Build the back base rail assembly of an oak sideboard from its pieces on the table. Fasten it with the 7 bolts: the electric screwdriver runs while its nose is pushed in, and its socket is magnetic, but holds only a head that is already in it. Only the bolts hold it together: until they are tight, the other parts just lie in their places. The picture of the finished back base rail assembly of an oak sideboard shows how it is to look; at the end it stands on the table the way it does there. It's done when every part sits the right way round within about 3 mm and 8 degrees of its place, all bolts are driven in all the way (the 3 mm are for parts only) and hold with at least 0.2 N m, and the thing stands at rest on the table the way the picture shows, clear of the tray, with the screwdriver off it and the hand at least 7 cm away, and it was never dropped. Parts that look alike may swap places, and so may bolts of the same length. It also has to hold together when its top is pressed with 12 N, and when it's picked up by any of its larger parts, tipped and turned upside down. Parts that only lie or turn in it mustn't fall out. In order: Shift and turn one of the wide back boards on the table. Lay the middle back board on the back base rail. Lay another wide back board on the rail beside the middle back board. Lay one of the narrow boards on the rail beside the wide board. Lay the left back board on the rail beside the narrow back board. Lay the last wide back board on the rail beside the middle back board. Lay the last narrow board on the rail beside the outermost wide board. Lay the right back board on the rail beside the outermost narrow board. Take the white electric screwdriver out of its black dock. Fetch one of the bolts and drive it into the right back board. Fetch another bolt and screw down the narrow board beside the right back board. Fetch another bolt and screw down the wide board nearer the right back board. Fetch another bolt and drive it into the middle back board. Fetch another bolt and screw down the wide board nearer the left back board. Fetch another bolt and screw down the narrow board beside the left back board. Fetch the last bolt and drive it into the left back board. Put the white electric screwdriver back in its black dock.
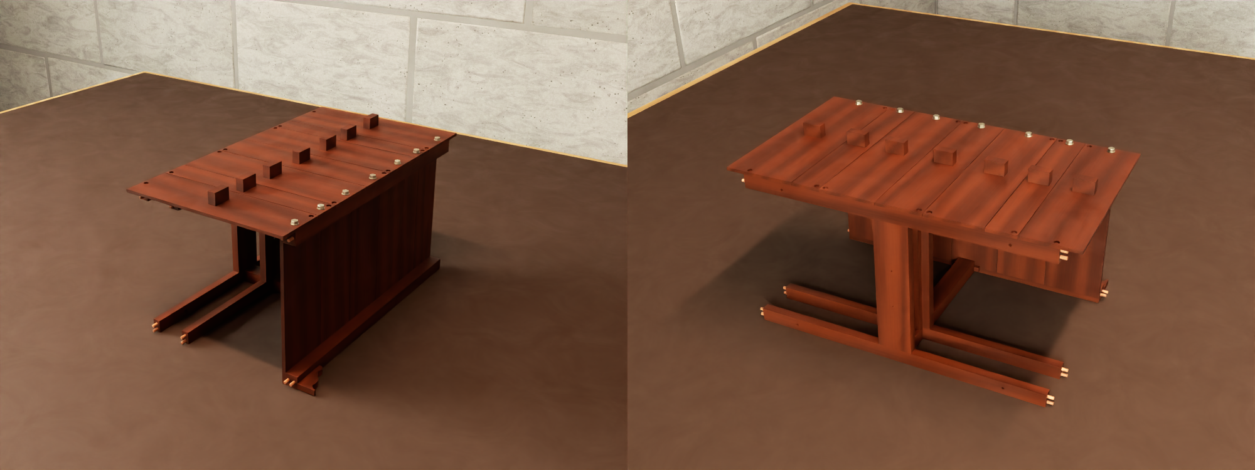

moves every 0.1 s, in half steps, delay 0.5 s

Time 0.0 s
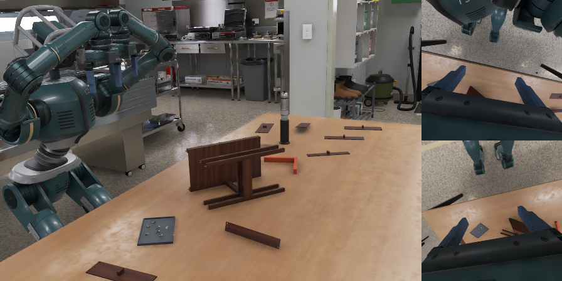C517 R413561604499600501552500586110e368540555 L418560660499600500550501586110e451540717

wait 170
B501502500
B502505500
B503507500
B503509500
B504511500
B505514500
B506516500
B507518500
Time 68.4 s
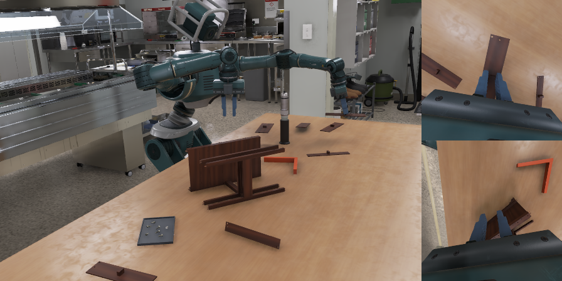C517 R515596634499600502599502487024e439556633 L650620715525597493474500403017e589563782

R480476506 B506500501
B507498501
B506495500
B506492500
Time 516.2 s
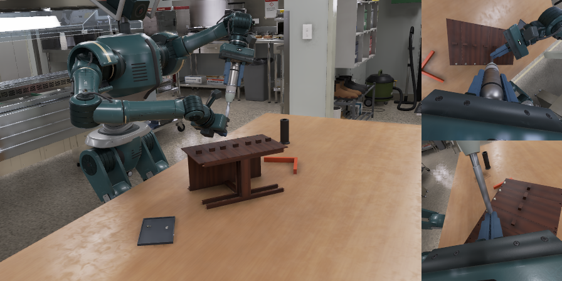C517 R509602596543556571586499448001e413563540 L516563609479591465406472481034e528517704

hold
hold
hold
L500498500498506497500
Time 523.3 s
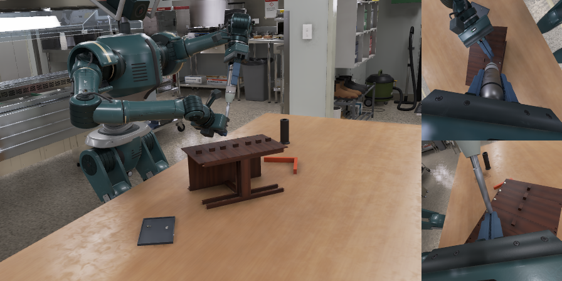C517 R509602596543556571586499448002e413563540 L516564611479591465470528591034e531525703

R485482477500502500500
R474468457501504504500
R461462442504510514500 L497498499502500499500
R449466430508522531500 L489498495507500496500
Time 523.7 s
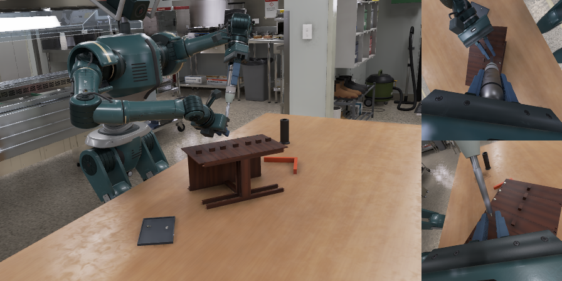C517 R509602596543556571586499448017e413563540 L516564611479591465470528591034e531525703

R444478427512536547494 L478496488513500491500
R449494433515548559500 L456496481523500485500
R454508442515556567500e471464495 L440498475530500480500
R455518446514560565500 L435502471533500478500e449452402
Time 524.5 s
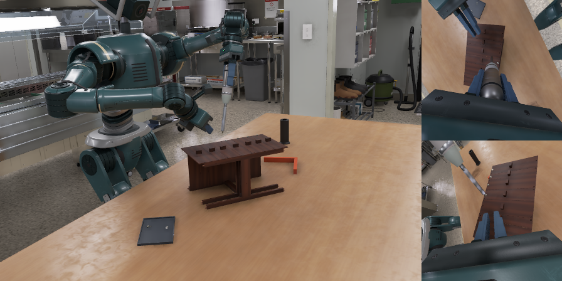C517 R495593576541565564564530429011e398554537 L511564608485596476471519594034e528521695

R453540454508572555500 L497510499500502500500
R455544453504576550500
R456548452502576547500 L498500501
R457546454503576544500
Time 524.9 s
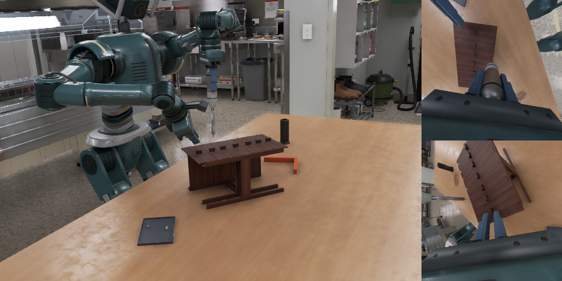C517 R486597566536576555514554417011e392548536 L499565603498600497473503596034e518514676

R456548452501580542500
R456550459498582540500
R459552463497584538500
R461550463494586535500
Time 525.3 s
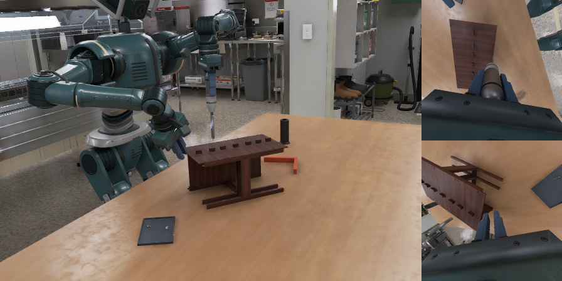C517 R475607554527587540441548435011e387547537 L498569602499600499473501596034e518515675

R464548464494586530500
R466548467492588527500
R467546469488586525500e504500499
R470548472485586522500
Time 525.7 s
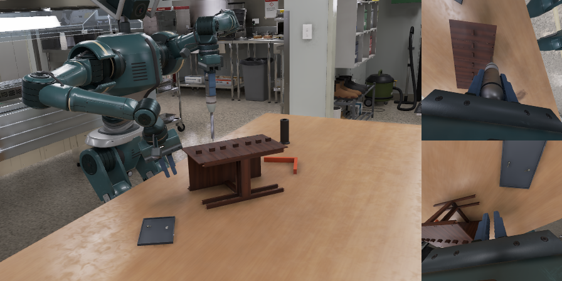C517 R466617544518594527404523483011e384547537 L498569603499600499473501596034e518515675

R473548474487580516500
R480546480488564510500
R487538484490542507500
R493530493495522503500
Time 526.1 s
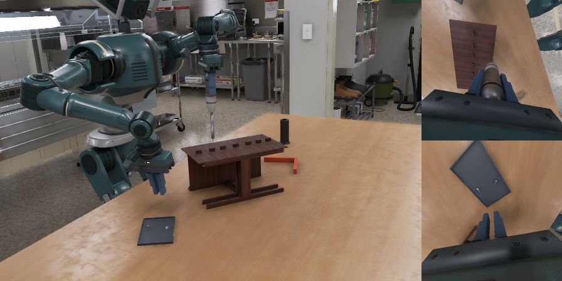C517 R459627537510598516407503537011e383549538 L498569603499600499473501596034e518515675

R497518499
hold
R500502500
hold
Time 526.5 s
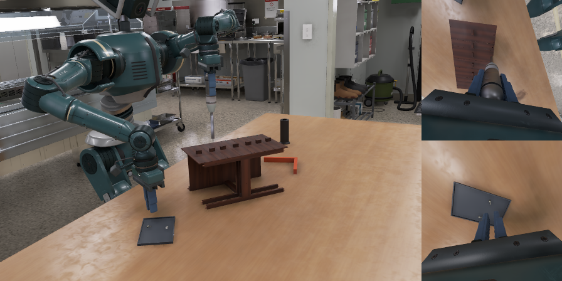C517 R453638530500600502449499586011e384550538 L498569603499600499473501596034e518514675

hold
hold
hold
hold
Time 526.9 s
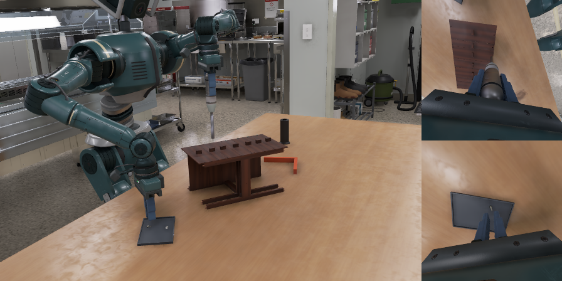C517 R452643529499600499458500591011e386552538 L498569603499600499473501596034e518514675

hold
hold
hold
hold
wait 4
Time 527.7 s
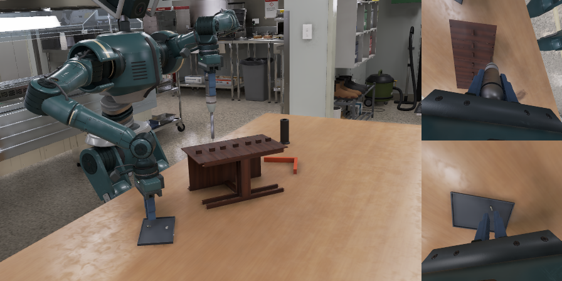C517 R452643529499600500457500590011e386552538 L498569603499600499473501596034e518514675

hold
hold
hold
hold
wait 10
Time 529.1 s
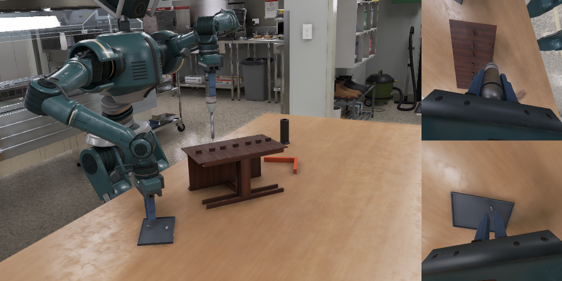C517 R452643529499600500457500590011e386552538 L498569603499600499473501596034e518514675

hold
hold
hold
hold
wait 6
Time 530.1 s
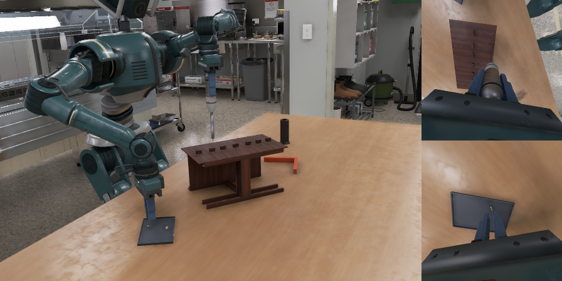C517 R452643529499600500457500590011e386552538 L498569603499600499473501596034e518514675

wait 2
R498506501 L500500500
R499516503500496500500 L502502499
R501524502 L502502499
R501528502 L502500499
R500524500500498500500 L502500499
R500516500500498500489 L500502500
R500506500 L500502500
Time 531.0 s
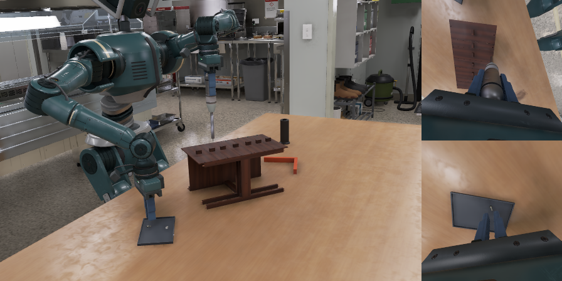C517 R452643529499600499457500590011e386552538 L498569603499600499473501596034e518514675

hold
L501500502
L498502501
L498502501
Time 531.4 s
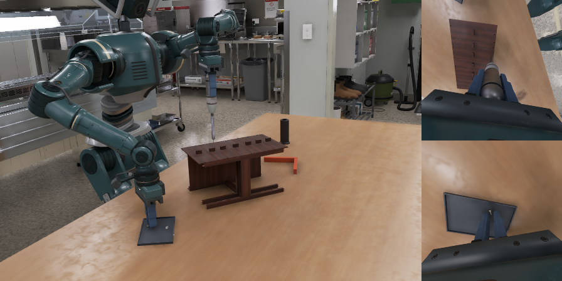C517 R452649530499600500455500589011e388554538 L498570602499600499473501596034e518515675

hold
L500504500
hold
hold
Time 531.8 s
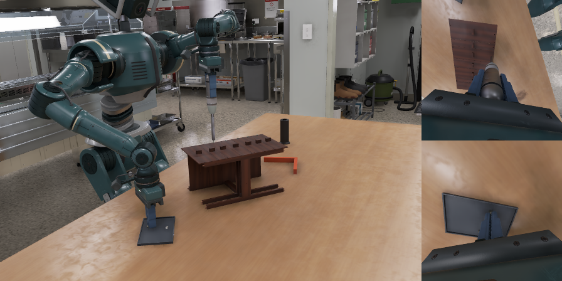C517 R452650530499600500455500589002e388554538 L498570602499600499473501596034e519515675

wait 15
L500500500
L500496500
L500494500
hold
L498494501
hold
L500498500
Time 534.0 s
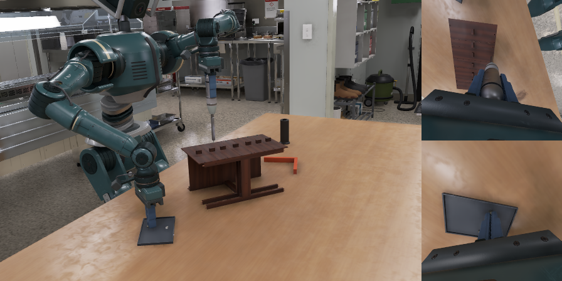C517 R452650530499600500455500589002e388554538 L498570602500600499473501596034e519515675

L500500500
L500502500
L500502500
L500502500
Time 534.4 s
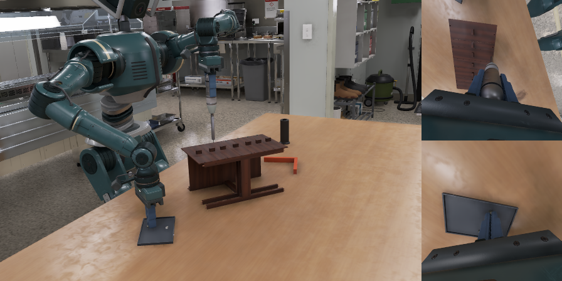C517 R452650530499600500455500589002e388554538 L498570603499600499473501596034e519515675

L500502500
L500502500
hold
hold
hold
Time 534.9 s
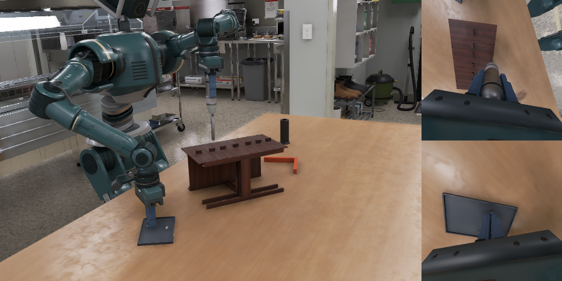C517 R452650530499600500455500589002e388554538 L498570602499600499473501596034e519515675

hold
hold
hold
hold
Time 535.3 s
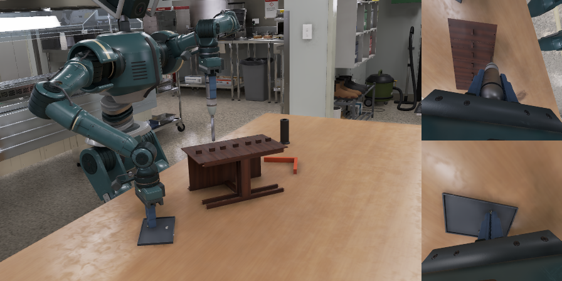C517 R452650530499600500455500589002e388554538 L498571602499600499473501596034e519516675

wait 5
R498492501
R498478501
R499452503500498500500
R501428504502496499500
R507410510503486498500
R515402516505474497500
R523402523508458494500
R528408532511442491500
R529420536512430485500 L500502500
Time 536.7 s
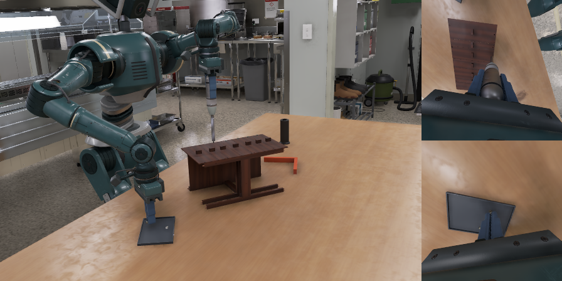C517 R452645530499600499454500589002e386552538 L498571602499600499473500596034e519516675

R531432540512424482500 L498508501
R539444544512420478500e512486497 L498512501
R546450548510418475500 L500512500
R550458551507418471500
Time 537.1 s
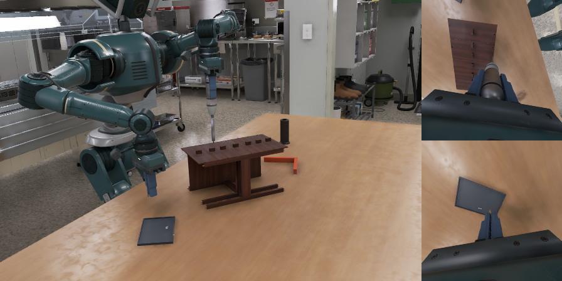C517 R454626533501600502442499582002e381547538 L498571602499600499473501596034e519516675

R550468551506418470500
R551474555506418465500 L499508498
R551480560503422462500
R554484563501424458500
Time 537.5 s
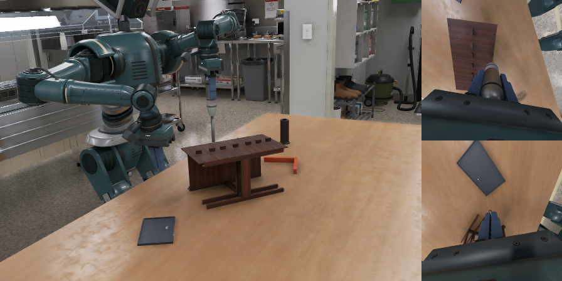C517 R461608542510598515406504534002e381544538 L498572603500600499473501596034e519516675

R557488565497424456500e538506496 L500508500
R558492562496426454500
R557494561497426452500 L500508500
R556498559495428448500
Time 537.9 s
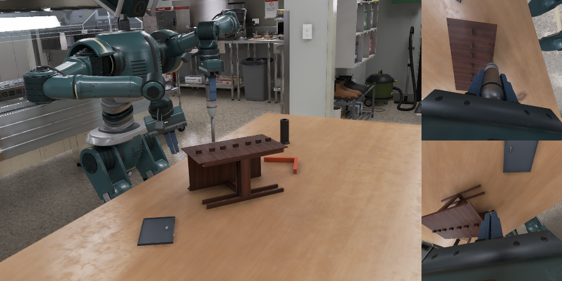C517 R472600554518594529407526475002e387544537 L498573603499600499473501596034e519516675

R555500557492432445500
R552502557490434442500
R549508556489434440500 L499508498
R544512552487434437500
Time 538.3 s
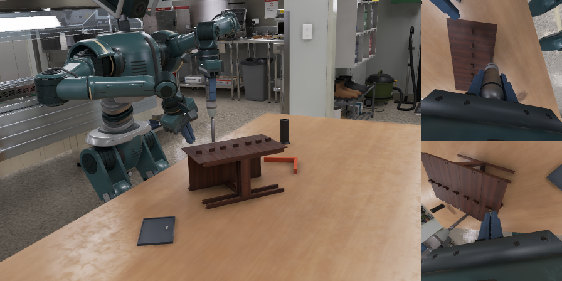C517 R484598568527587541448550431002e395546536 L498573603500600499473501596034e519516675

R541514547485436433500 L501508497
R538516542485442433500
R536520541485446433500e523542513 L499508498
R528526532486458447500
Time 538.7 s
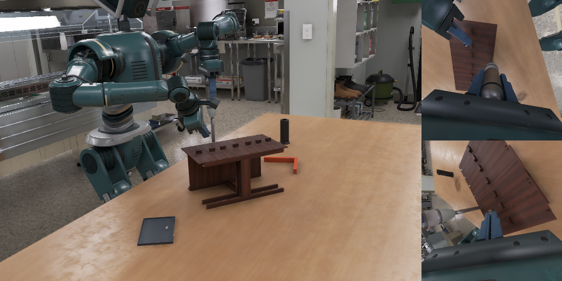C517 R494597579534578553502555417002e403552537 L498573603499600499473501596034e519516675

R519528521491474465500 L499508498
R511526509495488482500
R506520501498496494500 L500510500
R503514498
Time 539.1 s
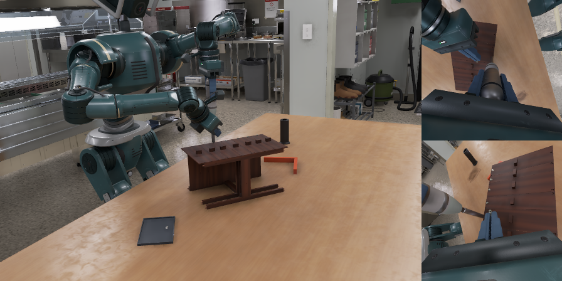C517 R505600592541564565568527432002e409561539 L498573602499600500473500596034e519516674

R502510499
R502510499
R502512499
R500512500
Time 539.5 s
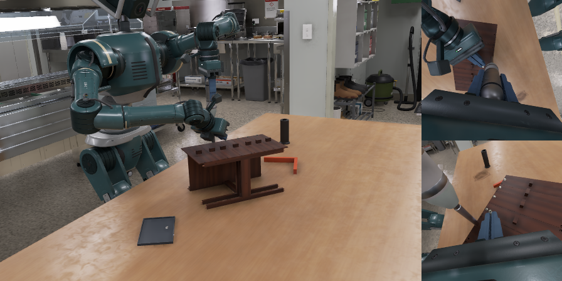C517 R509605597543556571585501447002e412568542 L498573602500600500473500596034e519517674

R498508501
R498506501
L499510498
hold
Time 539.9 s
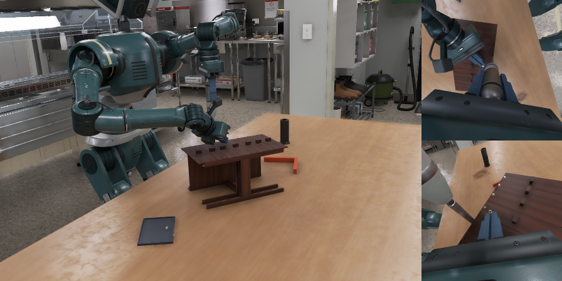C517 R510608597543556571585499448002e413569542 L498573602499600499473500596034e519517675

hold
hold
hold
hold
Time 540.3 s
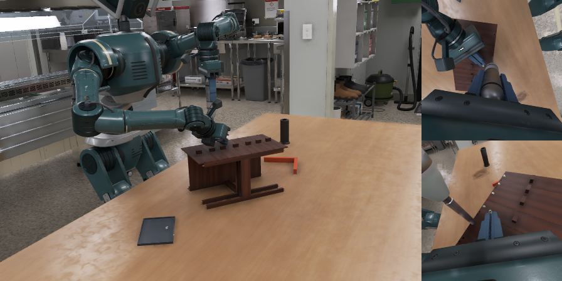C517 R510610597544556571585499448002e413570543 L498573602500600499473500596034e519517675

hold
hold
hold
hold
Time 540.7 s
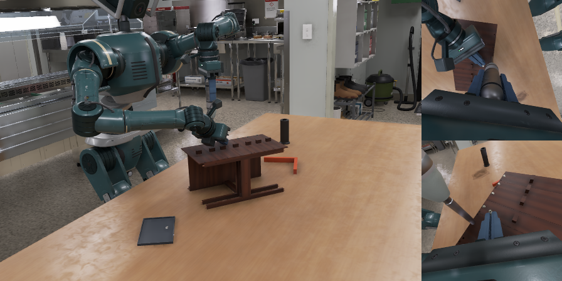C517 R510610597544556571585499448002e413570543 L498574602500600500473500596034e519517674

hold
hold
hold
hold
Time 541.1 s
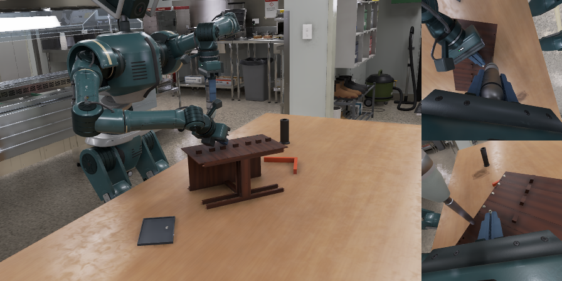C517 R510610597544556571585499448002e413570543 L498574602500600500473500596034e519517674

hold
hold
hold
hold
